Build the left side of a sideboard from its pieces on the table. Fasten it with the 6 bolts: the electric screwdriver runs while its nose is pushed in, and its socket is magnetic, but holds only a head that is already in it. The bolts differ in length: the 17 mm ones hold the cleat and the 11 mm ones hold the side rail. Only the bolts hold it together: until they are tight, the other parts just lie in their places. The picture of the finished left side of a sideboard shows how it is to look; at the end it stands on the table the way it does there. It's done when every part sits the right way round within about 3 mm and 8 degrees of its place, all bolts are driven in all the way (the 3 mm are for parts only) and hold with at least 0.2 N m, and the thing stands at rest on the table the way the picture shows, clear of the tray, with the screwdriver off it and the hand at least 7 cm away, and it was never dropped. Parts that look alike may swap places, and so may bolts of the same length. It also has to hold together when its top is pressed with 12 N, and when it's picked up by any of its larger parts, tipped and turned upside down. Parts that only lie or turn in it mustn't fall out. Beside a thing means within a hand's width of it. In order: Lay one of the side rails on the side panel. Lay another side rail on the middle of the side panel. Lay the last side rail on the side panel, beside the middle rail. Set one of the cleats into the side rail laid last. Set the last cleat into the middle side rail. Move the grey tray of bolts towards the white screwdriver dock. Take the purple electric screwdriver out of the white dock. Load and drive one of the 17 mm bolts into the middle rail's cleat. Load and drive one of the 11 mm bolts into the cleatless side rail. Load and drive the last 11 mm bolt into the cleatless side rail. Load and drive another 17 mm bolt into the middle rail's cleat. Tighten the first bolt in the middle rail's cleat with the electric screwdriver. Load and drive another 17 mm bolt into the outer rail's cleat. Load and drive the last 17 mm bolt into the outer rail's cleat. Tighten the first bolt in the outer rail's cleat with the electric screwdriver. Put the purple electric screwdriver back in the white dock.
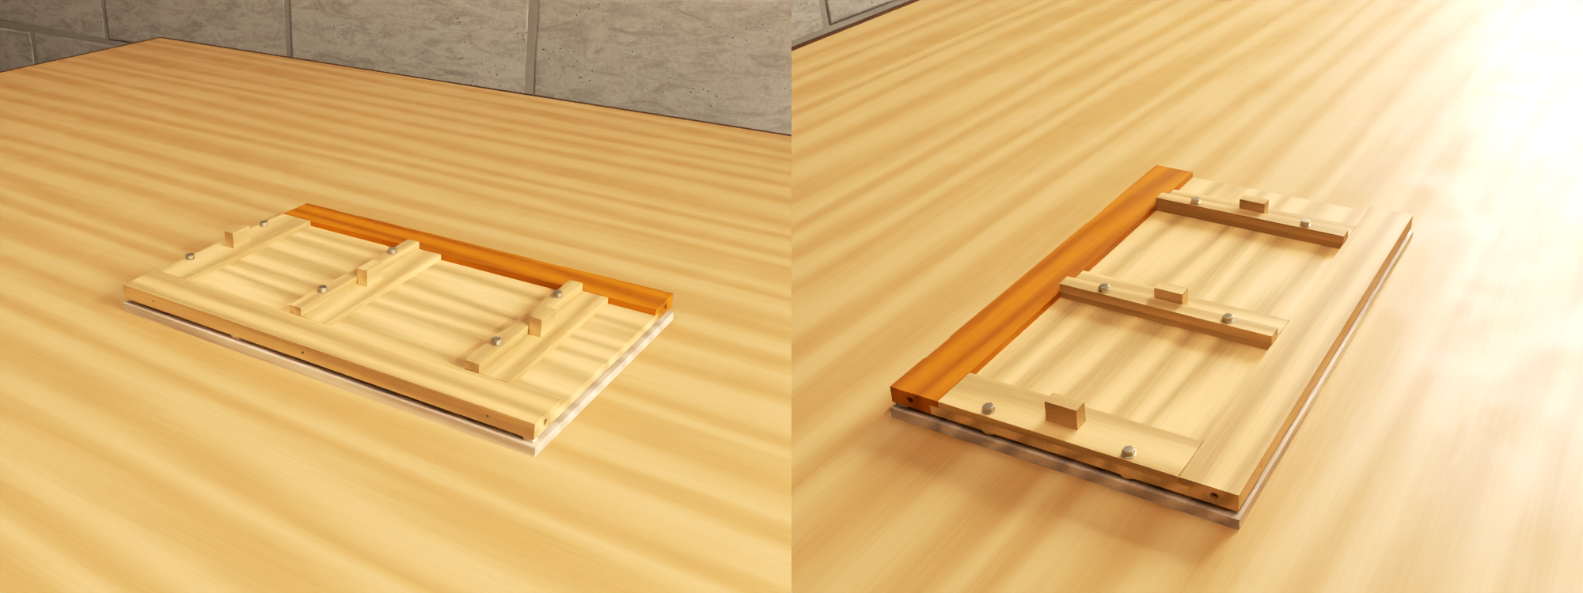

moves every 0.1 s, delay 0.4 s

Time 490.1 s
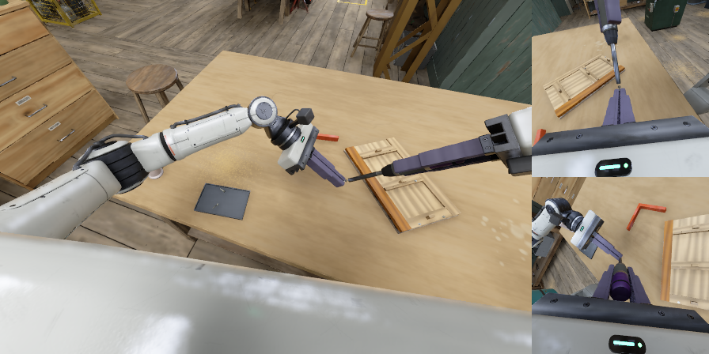C557 R571580308443578525582554519029e640542225 L551606315577555469462500407002e433573303

L504498498
R500501500
L503499498500500500500
L503498498501500502500
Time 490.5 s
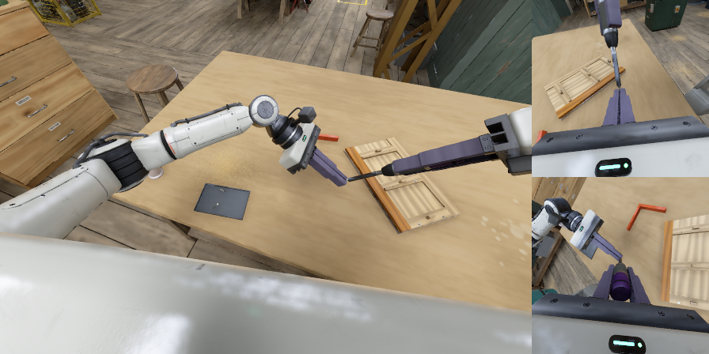C557 R571580308443578525582554519029e640543225 L552605315577555469462500407002e434573303

L502497498502500505500
L501496499503500508500
R498500500499501501500 L501496499504500510500
R498501500494508503500 L501496499504501509500
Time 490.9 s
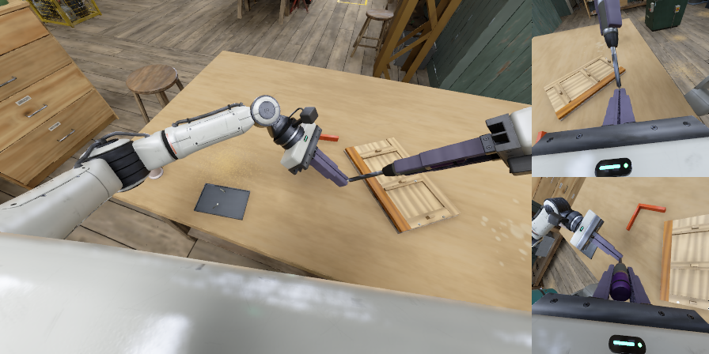C557 R571580308443579525582554519029e640542225 L553606315577556469463500407002e434572304

R498501500489516505500 L501496499503501506500
R498501499485521507500
R498501499483524507500 L502496498500500500500
R498501500482525508500
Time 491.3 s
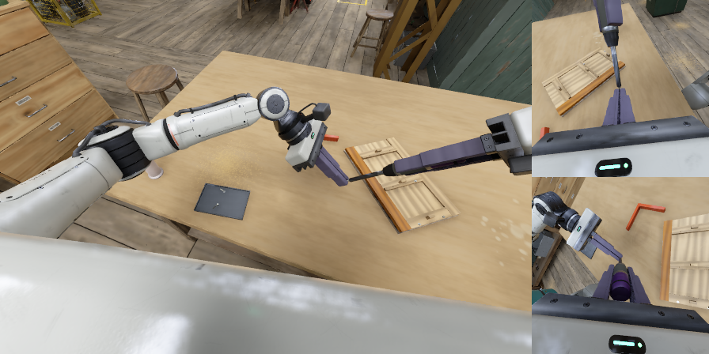C557 R571580308443579524582555516029e640543225 L553605315568568473463500407002e438565308

R498501500482525508500
R498501500482525508500
R498501500482525508500
R499502500482525508500
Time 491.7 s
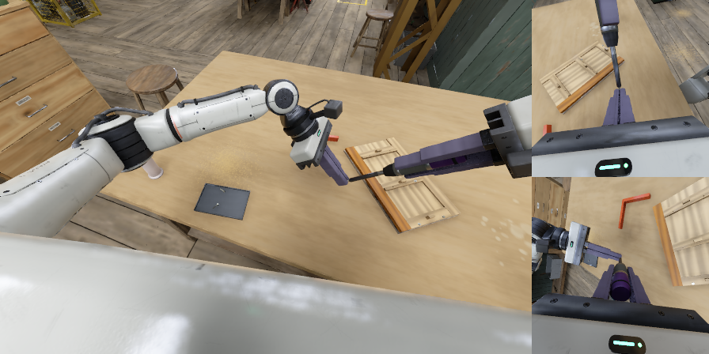C557 R571580307444579525575561476029e640542225 L552605315565572474463500407001e439563308

R499502500482525508500 L502497498
R499501500481525507500 L503496498
R499501501483523506500
R498502501490514504500 L502496499
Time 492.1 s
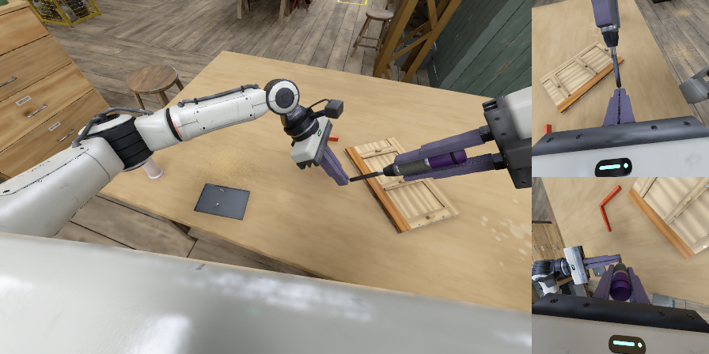C557 R571580307444579525551556435029e640542225 L552605315565572474463500407001e439563308

hold
hold
R499502500
hold
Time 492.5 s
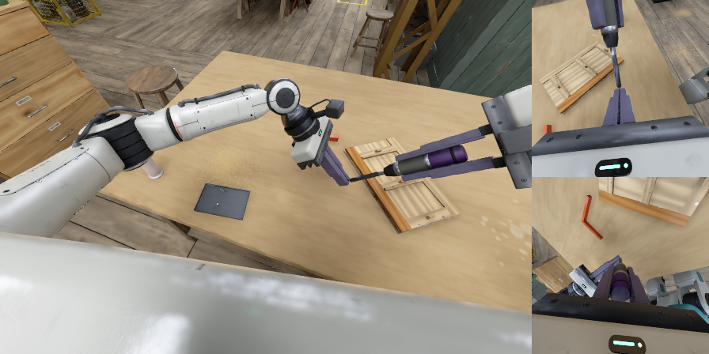C557 R571579308444580524519540410029e639542226 L553604315565572474463500407001e439563308

hold
hold
hold
hold
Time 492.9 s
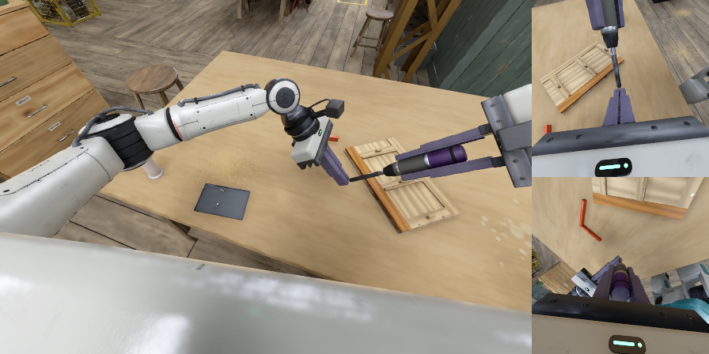C557 R570579308444580523517539410029e639542226 L553604315565572474463500407002e439563308

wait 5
R499502500501499499500 L502497498500500499500
R500501499507490497500 L501497499501500501500
R501499499514481494500 L500497500502500504500
R500500499517477492500 L500498500502500505500
R500501499518475492500 L499499501502500505500
R500501500518475492500 L499500500501500501500
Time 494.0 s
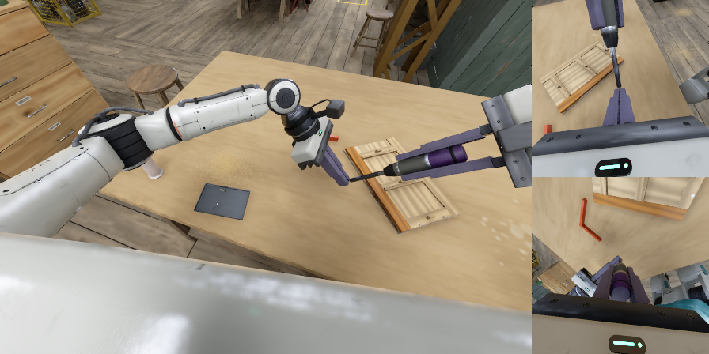C557 R571579308444579523524543413029e640542226 L553604315564573475463500407002e439562309

R500501500517475492500 L501500499499500496500
R500500500517475492500 L500500499496500492500
R500500500518476493500 L500499500495500490500e487514494
R501500500518476493500 L501500500496500491500
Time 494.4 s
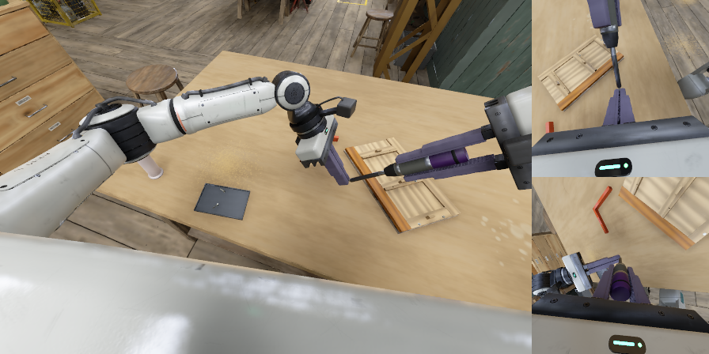C557 R571579307444579524557558442029e640542225 L552604315559577477463501407002e441559310

R501500500518476492500 L501499501498500495500
R500499500516477492500 L500500502500500500500
R500499499512482494500 L500500500502500504500
R501500499501498499500 L500499500502500505500
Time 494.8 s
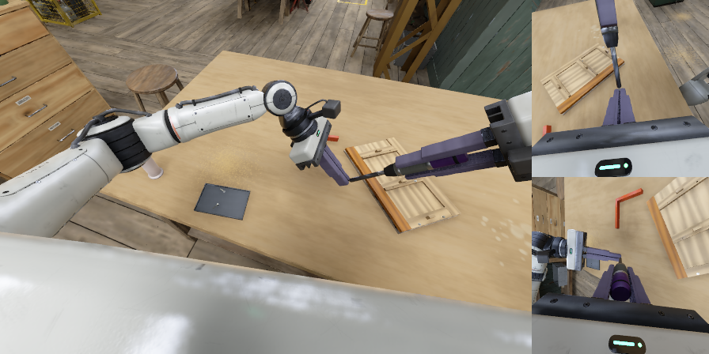C557 R571580307443578524578561486029e640542224 L553604315569567472463500407002e437565308

R500500499490514504500 L500499500501500503500
R500500500484522507500
R499499500482524507500 L501499500
R499499500482524507500
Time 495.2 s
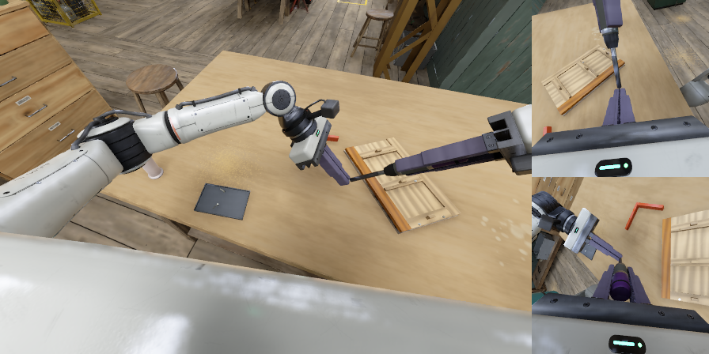C557 R572580308443579525582556512029e640543225 L553604315566570473463500407002e438563308

R499499499483523507500
R499500499490514505500
R499500499496504502500
hold
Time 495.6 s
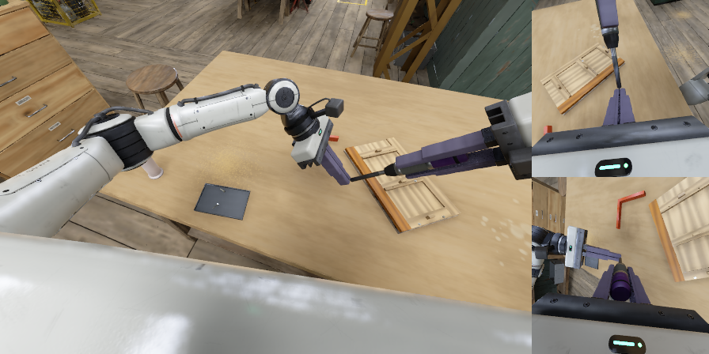C557 R571579307444579525573561468029e639543225 L553604315566571473463500407002e439563308

R499500500
L500499500
hold
hold
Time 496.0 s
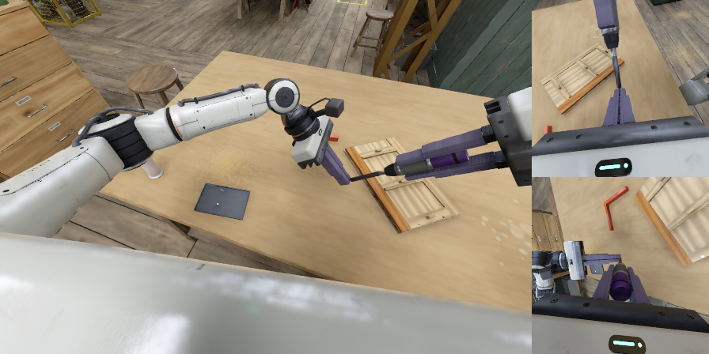C557 R571579307444579525565560454029e640542225 L553604315566571473463500407001e439563308

hold
R499500499500500500500
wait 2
R500500500 L500500500500500500500
hold
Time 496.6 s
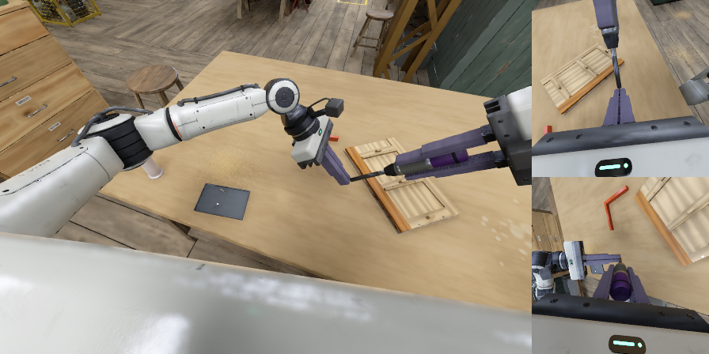C557 R571579307444579524565560454029e640542225 L553604315566571473463500407001e439563308

hold
hold
hold
hold
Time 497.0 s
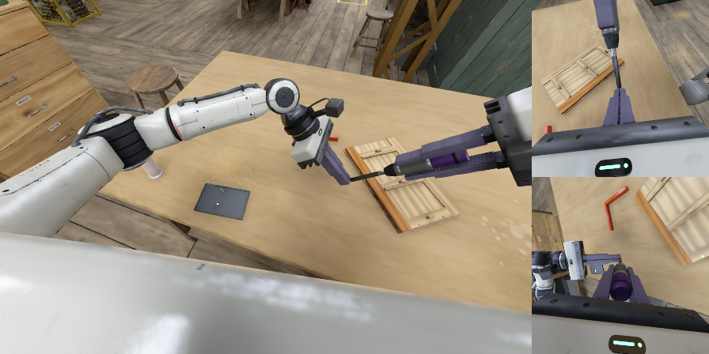C557 R571579307444579525565560454029e640542225 L553604315566571473463500407001e439563308

hold
R502499500
R502499500500500500500 L499501501
L497502501
R501499499501498498500 L496504501
R502499499503495497500 L495506502
R501499499506492497500 L496505502499500498500
R499500500509489497500 L499503500498500495500
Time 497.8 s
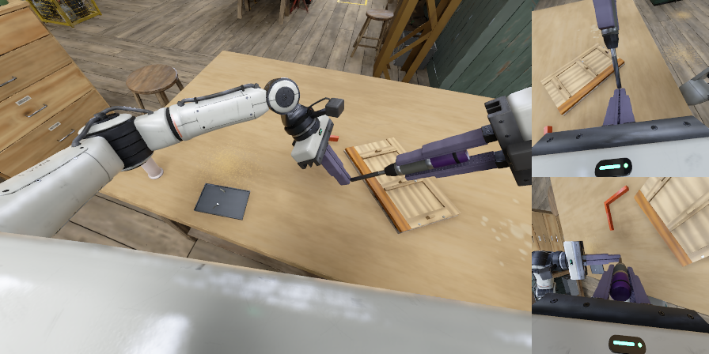C557 R571579307444579525565561454029e640542225 L553604315566570473463500407001e438563308

R499500500511486496500 L499502500497500492500
R500500501512483495500e500497499 L498503500496500490500
R499500501513482495500 L498503501496500490500
R499500500512484495500 L500502500497500492500
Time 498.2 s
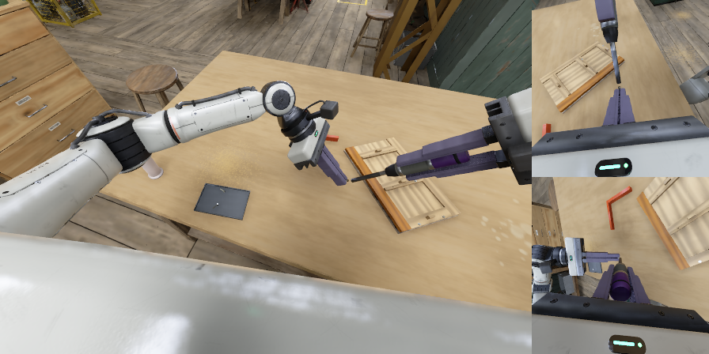C557 R571580307444579525571561464029e640542224 L551606316567569473463500407001e436566307

R499500499510486496500 L500502500498500496500
R499500500509488497500 L500501500
R499500500507491497500
R500499500505493498500
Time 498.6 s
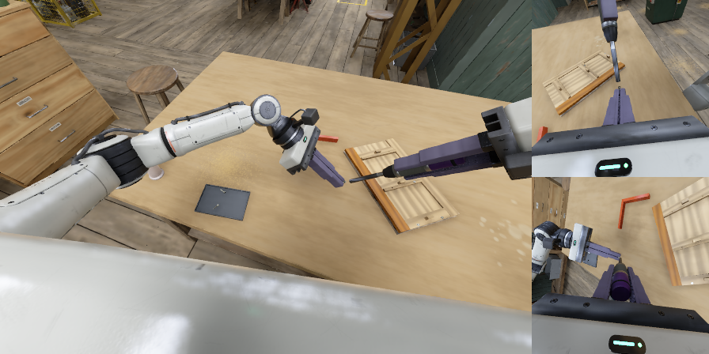C557 R571581307444579525581559495029e640543224 L551608316576557469463500407001e433573303

R500499500503495499500
hold
hold
hold
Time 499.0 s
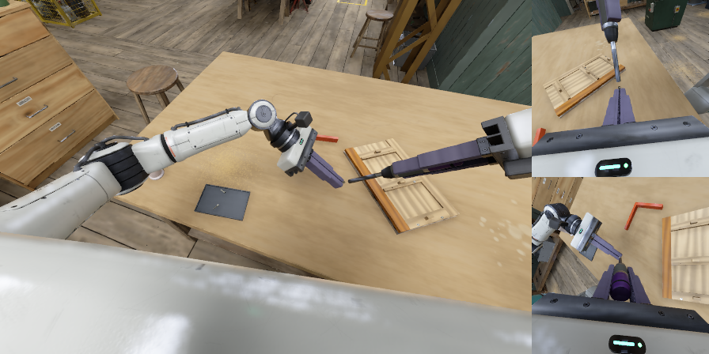C557 R571582307444579525583554516029e640543224 L551608316577555469463500407002e433574302

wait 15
L501499500
L503497498500500499500
L504496497
L503495498
L502496499
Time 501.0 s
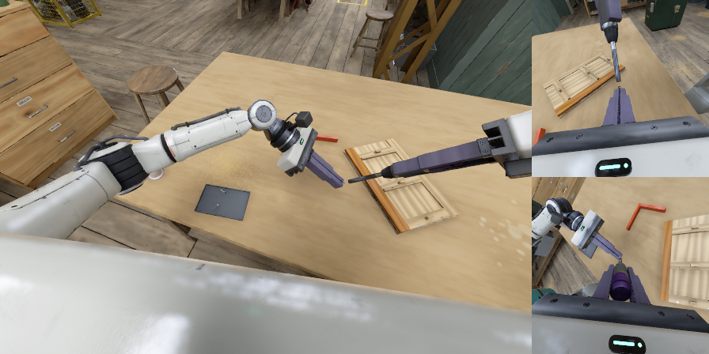C557 R571582308443578525582553520029e640543224 L551608316577555469463500407002e433574302

L501497499
L502498499
L502498499
L502499498
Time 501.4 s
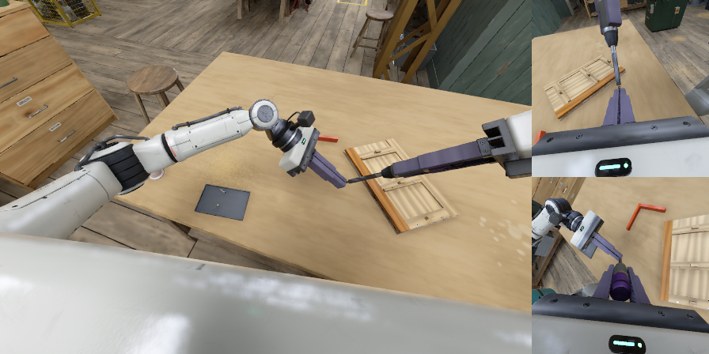C557 R571582308443578525582553520029e640543224 L552607315578554469463500407002e434574303

L503499498
L503499498500500500500
L502498499501500503500
L501498499502500506500
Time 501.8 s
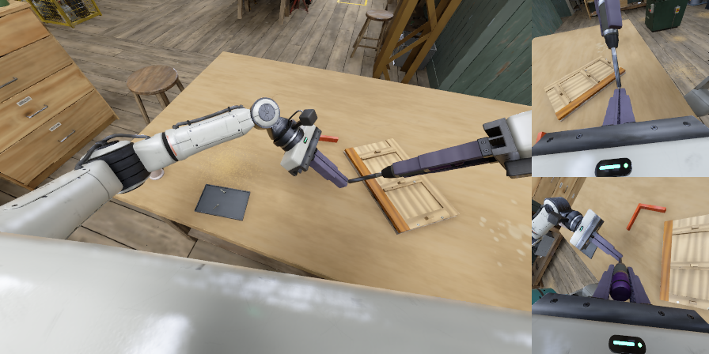C557 R571581307443578525582554520029e639543224 L553606315578555469463500407002e434573303

L501497499504501509500
R498500500499502501500 L500496500504501510500
R498500500494509503500 L500496499503500508500
R499500500489516506500 L501496499502500505500
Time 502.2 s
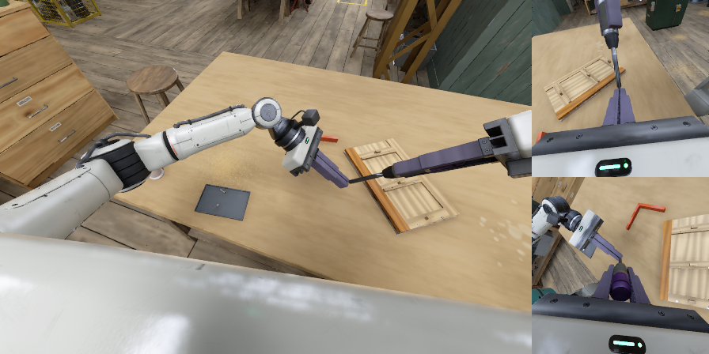C557 R572581307444579525583553519029e640543224 L553606315575558470463500407002e435571305

R499501500485521507500 L501497499501500502500
R499501500483524507500 L502498499
R498501500482525508500
R498500500482526508500
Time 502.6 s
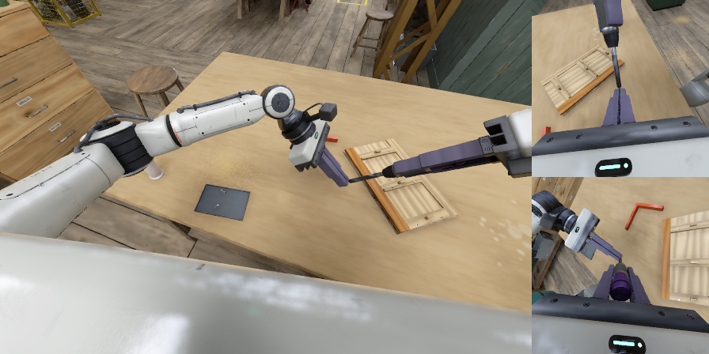C557 R571581307444579525582556508029e640543224 L553606315566570473463500407002e439564308

R498500500482526508500
R498500501482525508500 L501497499
R499500501482525508500 L501498499
R499501501483525508500
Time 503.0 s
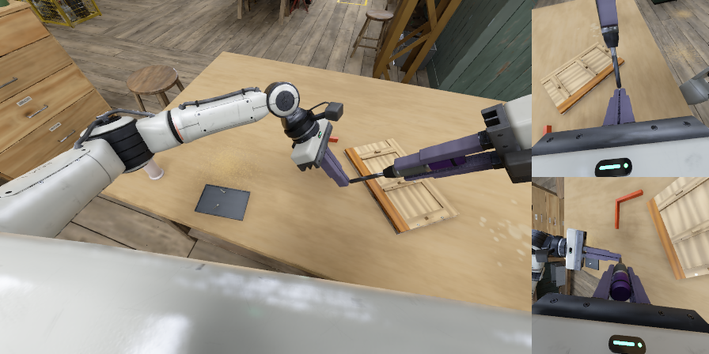C557 R571581307444579525570561464029e640542224 L553605315565571474463500407001e439564308

R499501500483525508500 L502497499
R499500500484522507500
R499500501491513504500
hold
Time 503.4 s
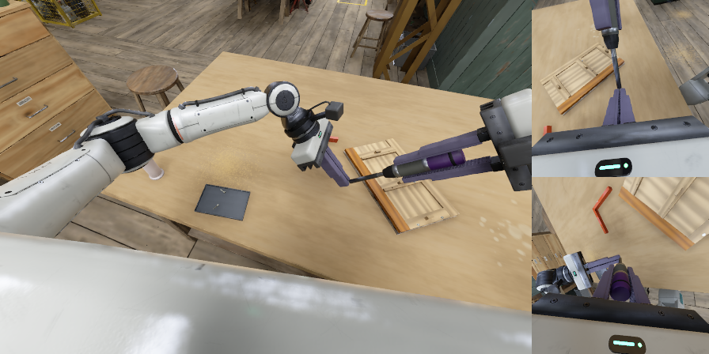C557 R571581307445580524542552426029e639543225 L553605315565571474463500407001e439564308

L501497499
hold
hold
hold
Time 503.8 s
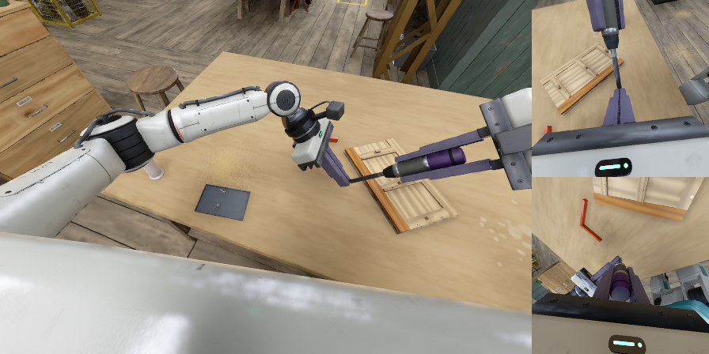C557 R571580308445580524517539410029e639543226 L553605315565571474463500407001e439564308

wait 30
L501499499
L499501500500500499515
L499502500
hold
hold
hold
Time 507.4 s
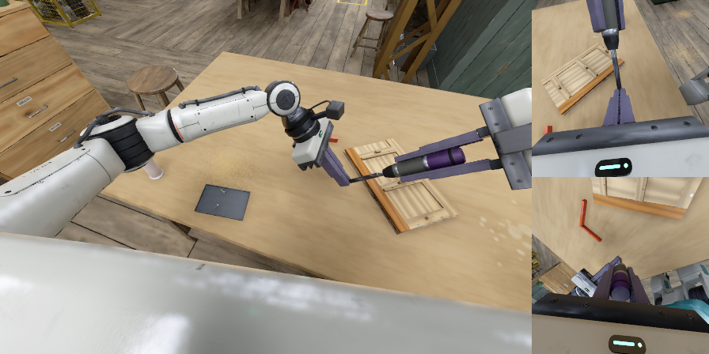C557 R571580308445580524517539409029e639543226 L553605315565571474463500407001e439564308

L499499501
L498498501
L497497501
L497496501
L497495501
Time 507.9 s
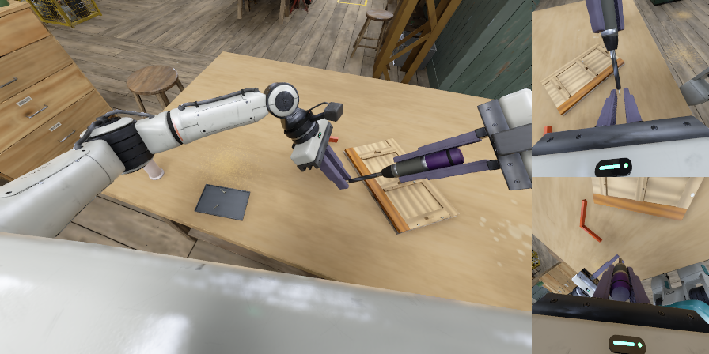C557 R570581308445580524517539410029e639543226 L553605315566570474463500407016e439564308

L497496501
L498498500
hold
hold
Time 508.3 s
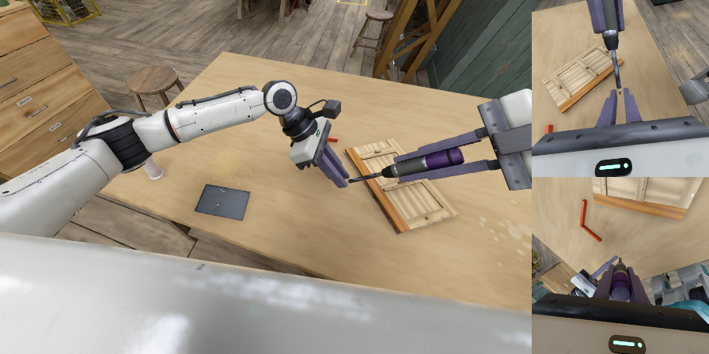C557 R570581308445580524517539410029e639543226 L552604315566570474463500407016e437563308

hold
hold
hold
hold
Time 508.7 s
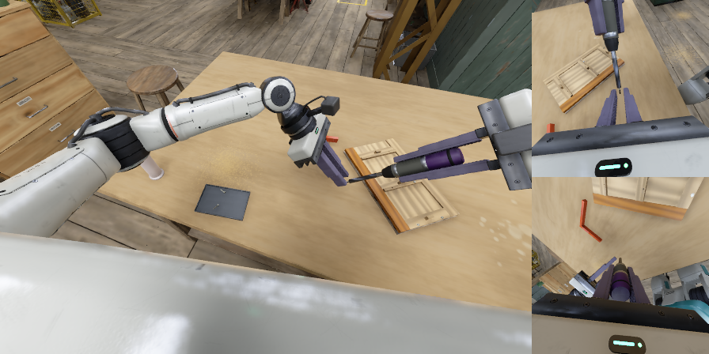C557 R570581308445580524517539410029e639543226 L551603315566570474463500407016e437563308

hold
hold
hold
hold
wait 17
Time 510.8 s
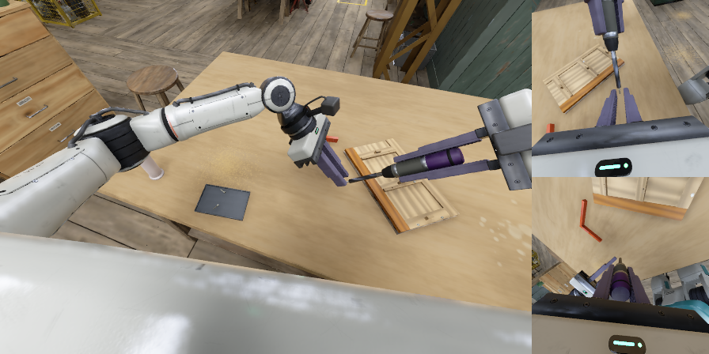C557 R570581308445580524517539410029e639543226 L551603315566570474463500407016e437563308

hold
L498499501501501500500
R501496499 L493495502503503500500
R503492499 L489491503506507499494
R506487499500500499500 L486493503513514497500
R510486501499500498500 L484498502519520496500
R514488504498500496500 L482502500522524496504e489493501
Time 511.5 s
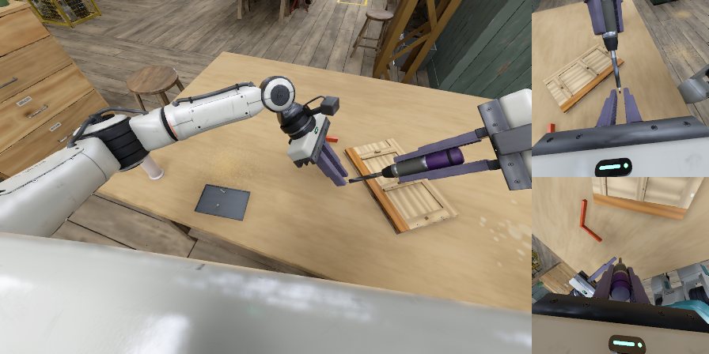C557 R570580308445580524517539410029e639543225 L550602316565571474461502408016e436563308

R517490507497500494500 L480505499523525497500
R520492508497500492500 L480506498523526497500
R521493509497500492500 L480506498522527497500
R520493509497500492500 L480506498521528497500
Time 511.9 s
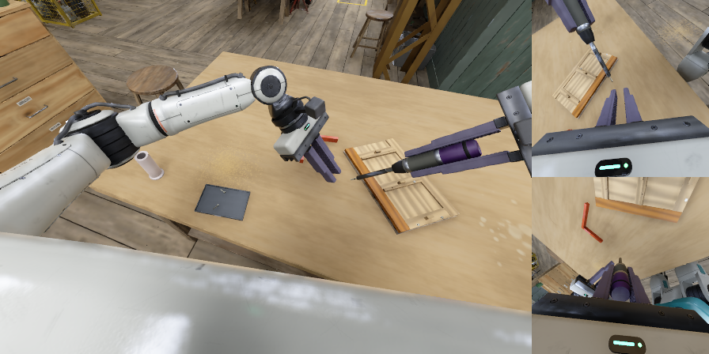C557 R575575308447582523518537409029e639543228 L543601316562575475438527426010e432560309

R520493509497500492500 L480506498521528497500
R520493509497500492500 L480506499520528497500
R520495509497500492500 L480506498520529498500
R519498511496500491500 L481506498519530498500
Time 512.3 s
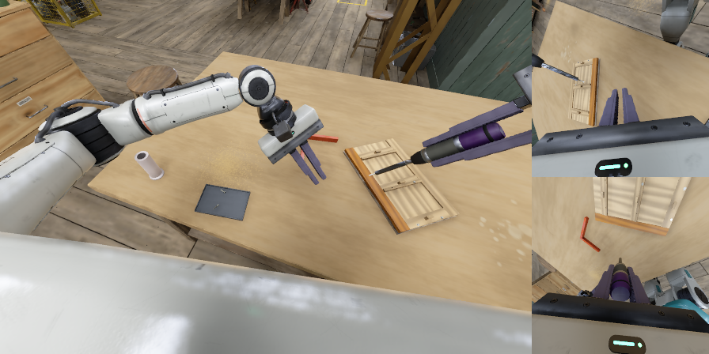C557 R584572312458589518523530407029e637545237 L533604316556580478418549471010e426559308

R518501512496500491500e494493520 L480506499519530498500
R516505512496500490500e495490515 L480506500519530498500
R513510510497501489500e495490514 L480506500518530499500
R508517509496500489500e496493512 L480507498517530499500
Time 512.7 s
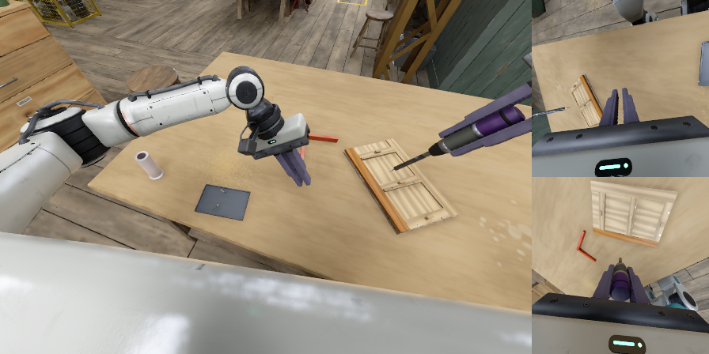C556 R593570317469594513526522406029e635545247 L524607315550585480419553524010e421559307

R503522508496500490500e495495512 L480508499516531499500e489497498
R499522506497500491500 L481507499516531499500
R497522504497500492500e495500509 L482506499516531499500
R496521502497500494500 L481507498515532500500
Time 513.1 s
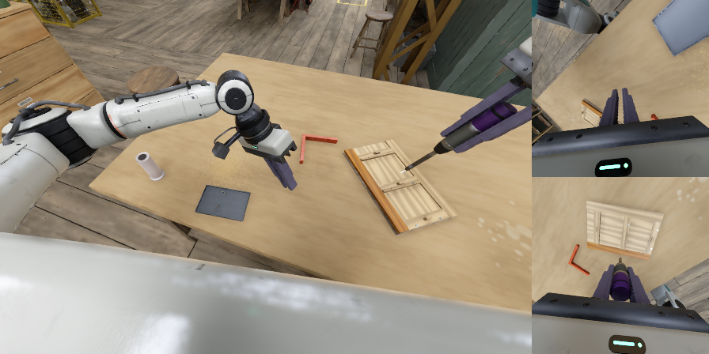C556 R598575321485599507529511405029e632541254 L515610315543589483443541571010e416557305

R496517503498500495500 L480506499514532500500
R496514502499500496500 L480505498513532500500
R496511501 L480505498513533501500
R498508500500500499500 L480506498513533501500
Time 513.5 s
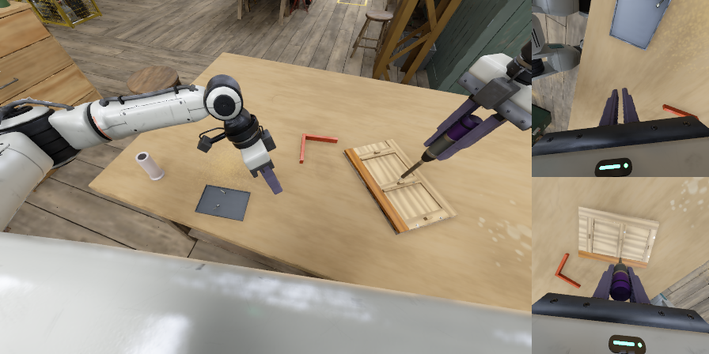C557 R597586324498600502530502404029e630542258 L507614315536592486485521597010e411556304

R500505500 L479506498512533501500
R500502500 L479506498511533501500
R500500500 L480506499510534502500
L481506499510534502500
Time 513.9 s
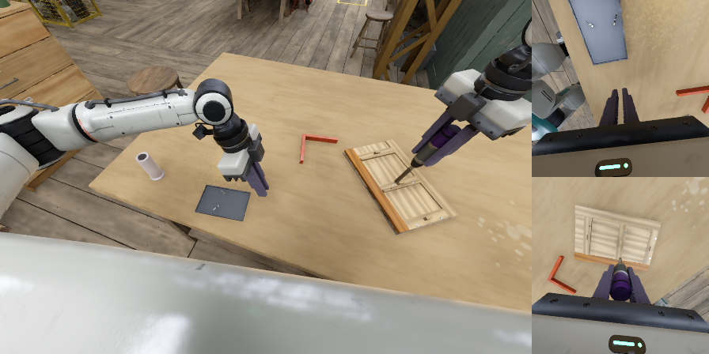C557 R596592324502600501530500404029e629544260 L498616315529595489535501594010e407555302

L482506499509534502500
L480506499509534502500
L479506499508534502500e490493497
Re500499501 L480505499507534503500
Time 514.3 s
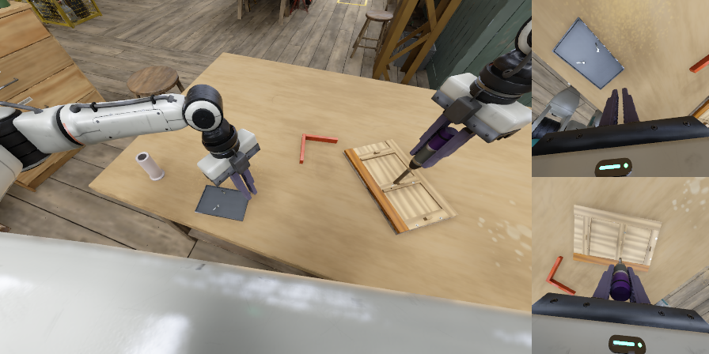C557 R596593324502600501529500404029e629544259 L490619314521597491577489563010e403554300

L480505499507534503500
L480506498506535503500
L479508498505534504500
L481506499504534504500
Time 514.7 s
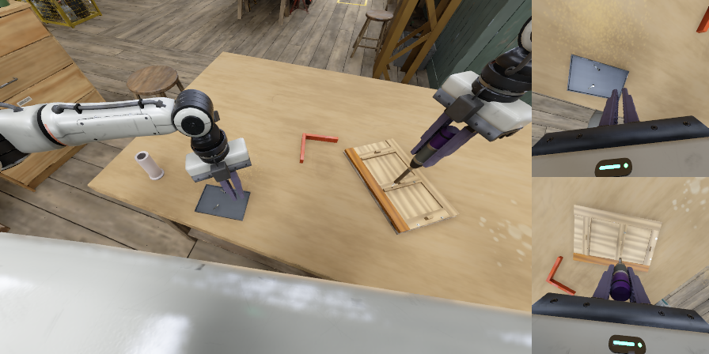C557 R596591324502600501530500404029e629543260 L482620313514599494598487514010e399550298

L482506500504533504500
L485506500503528504500
L488506499502523503500
L492507499501517502500
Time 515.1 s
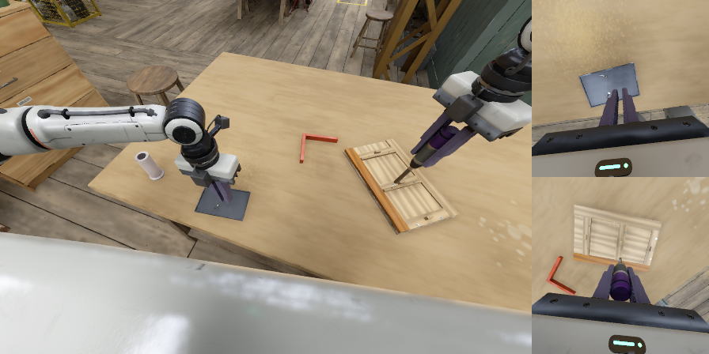C557 R596592324502600501529500404029e629543259 L473623312506600497592493461010e395549296

L496507499501511501500
L499504500501505501500
hold
hold
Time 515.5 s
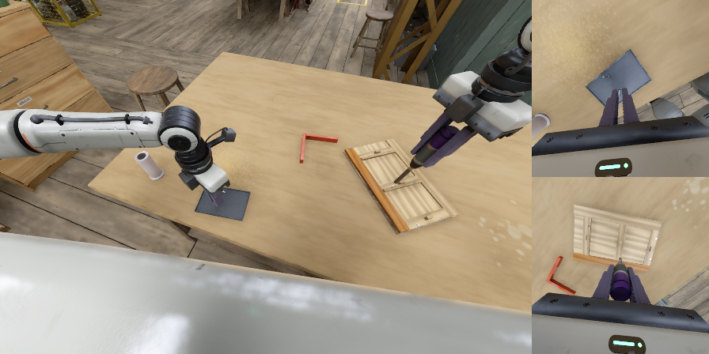C557 R596592324502600501529500404029e629543260 L468626311501600500572499431010e394548295

hold
hold
hold
hold
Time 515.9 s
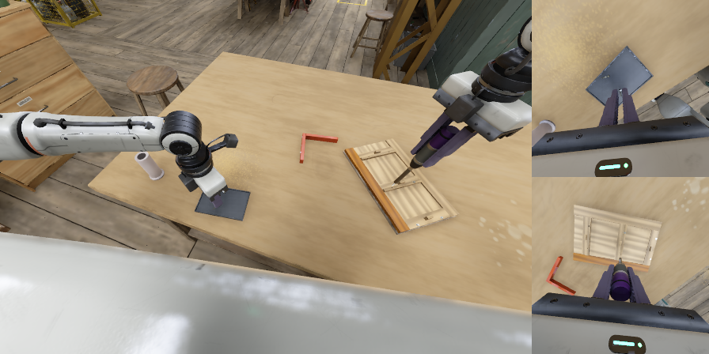C557 R596592324502600501529500404029e629543259 L468627311500600500569500428010e394549295

hold
hold
hold
hold
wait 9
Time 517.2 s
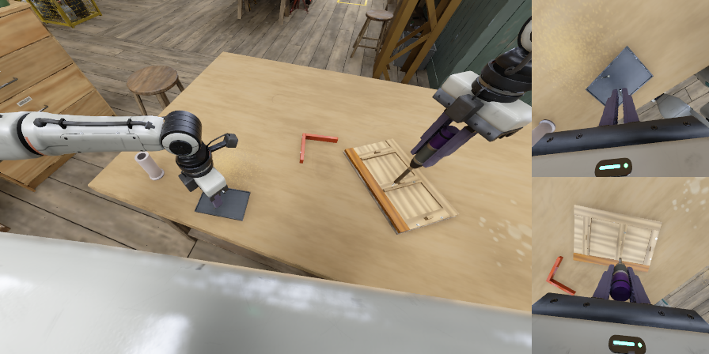C557 R596592324502600501529500404029e629543260 L468627311500600500569500428010e394549295

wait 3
R500500500
R502502500
R505504501499500500500
R506505502
R505505502
